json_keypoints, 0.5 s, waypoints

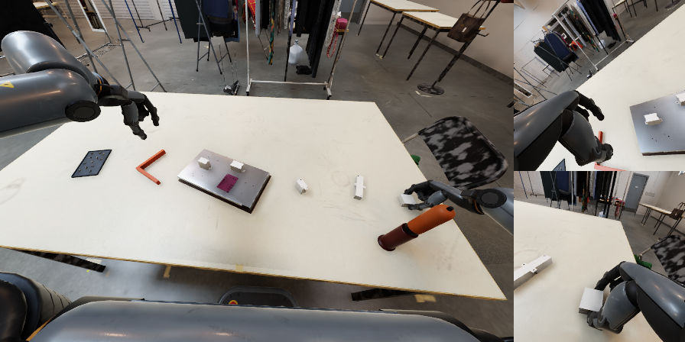R 447 -523 16, 5 42 -91, 96 -27 -7, 19, tips 17 21 124, 26 70 126, 6 44 75, -13 40 66. L 522 330 244, 0 0 -100, -100 0 0, 27, tips 17 -16 123, 26 -76 125, 6 -44 75, -13 -40 66. Base. Camera 127 3 541, 64 2 -77, 4 -100 0
{"right": {"points": [440.5, -573.1, 125.0, 428.2, -517.7, 17.5, 465.4, -528.3, 14.7], "thumb": [16.6, 21.3, 123.9], "index": [25.6, 69.7, 125.5], "middle": [5.6, 43.5, 74.6], "ring": [-13.1, 40.4, 66.4]}, "left": {"points": [521.2, 329.3, 363.5, 498.0, 329.8, 243.4, 545.3, 329.6, 243.6], "thumb": [16.6, -16.2, 123.5], "index": [26.2, -76.3, 124.8], "middle": [5.6, -43.7, 74.8], "ring": [-13.1, -40.0, 66.2]}, "base": [0.0, 0.0, 0.000]}

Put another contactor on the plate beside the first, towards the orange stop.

{"right": {"points": [440.6, -572.0, 147.4, 436.5, -518.9, 39.3, 457.1, -524.8, 37.8], "thumb": [18.3, 34.3, 121.0], "index": [24.5, 55.9, 121.6], "middle": [5.6, 43.6, 70.5], "ring": [-13.2, 40.4, 62.3]}, "left": {"points": [521.2, 329.2, 363.6, 497.8, 329.8, 243.5, 545.6, 329.5, 243.6], "thumb": [16.7, -15.9, 123.5], "index": [26.7, -76.2, 124.8], "middle": [5.6, -43.7, 74.9], "ring": [-13.3, -40.3, 65.8]}}
